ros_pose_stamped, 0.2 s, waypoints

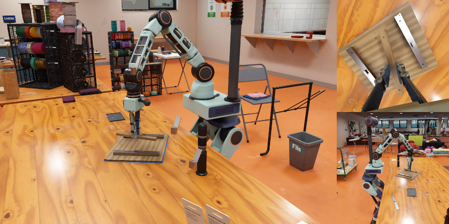R 475 126 81, 1 0 -100, 72 69 0, 20. Base. Camera 881 1400 620, -39 -86 -31, -91 42 -2
pose: {position: {x: 0.4752, y: 0.1256, z: 0.0809}, orientation: {x: 0.394, y: 0.919, z: 0.001, w: 0.002}}
gripper: {position: 0.0198}
base: {forward: 0.0000, left: 0.0000, turn_left: 0.000}

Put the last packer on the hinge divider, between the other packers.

pose: {position: {x: 0.4652, y: 0.1266, z: 0.0789}, orientation: {x: 0.325, y: 0.946, z: 0.001, w: 0.002}}
gripper: {position: 0.0000}
base: {forward: 0.0000, left: 0.0001, turn_left: 0.000}
